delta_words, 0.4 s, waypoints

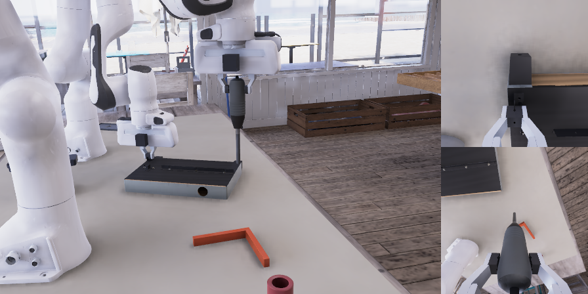R 34 164 948, 0 100 0, 94 0 -34, 38. L -249 428 1259, 1 100 -1, 97 -1 -26, 0. Camera 486, -1 31 95, 100 4 0

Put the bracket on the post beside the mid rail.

R up 1 close 38 L up 7 tipaway 0
